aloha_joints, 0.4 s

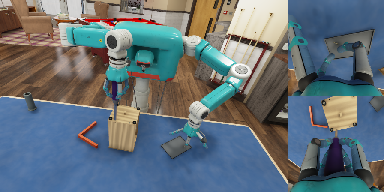R joints 95 31 -68 73 95 -100 34, 509 -81 336, 0 -3 -100, 88 48 -2, 25, tips 0 -19 123, 18 0 123, 0 19 122, -19 0 123. L joints 63 58 -85 97 -103 66 36, 443 290 50, 0 0 -100, 95 -32 0, 13, tips 0 13 111, 96 0 109, 0 -13 111, -95 0 110. Torso joints 478. Base. Camera 1038 39 695, -83 -1 -55, -9 99 11
[1.102, 1.010, -1.476, 1.698, -1.793, 1.148, 0.636, 0.11, 0.000, 0.013, 0.111, 0.096, 0.000, 0.109, 0.000, -0.013, 0.111, -0.095, 0.000, 0.110, 1.664, 0.545, -1.183, 1.278, 1.664, -1.749, 0.586, 0.20, 0.000, -0.019, 0.123, 0.018, 0.000, 0.123, 0.000, 0.019, 0.122, -0.019, 0.000, 0.123, 0.478, 0.000, 0.000, 0.000]

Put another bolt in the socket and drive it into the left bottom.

[1.102, 1.009, -1.476, 1.697, -1.792, 1.149, 0.635, 0.10, 0.000, 0.013, 0.111, 0.096, 0.000, 0.109, 0.000, -0.013, 0.111, -0.097, 0.000, 0.108, 1.659, 0.539, -1.187, 1.265, 1.661, -1.747, 0.576, 0.08, 0.000, 0.000, 0.112, -0.011, -0.004, 0.105, -0.002, -0.007, 0.106, 0.011, -0.004, 0.104, 0.477, 0.000, 0.000, 0.000]
